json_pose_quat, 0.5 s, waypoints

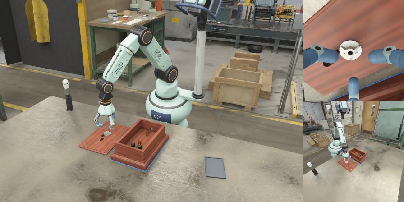R 423 -181 61, 1 2 -100, -44 90 1, 49, tips 0 -33 134, 28 16 133, -28 17 134. Base. Camera 1558 566 907, -82 -34 -45, -39 92 2
{"arm": {"position": [0.423, -0.181, 0.061], "rotation": [0.005, -0.228, 0.974, 0.008], "gripper": 0.049, "thumb": [0.000, -0.033, 0.134], "index": [0.028, 0.016, 0.133], "middle": [-0.028, 0.017, 0.134]}, "base": [0.000, 0.000, 0.000]}

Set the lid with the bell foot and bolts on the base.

{"arm": {"position": [0.429, -0.182, 0.011], "rotation": [-0.002, -0.264, 0.964, 0.000], "index": [0.028, 0.016, 0.134], "middle": [-0.028, 0.017, 0.133]}}
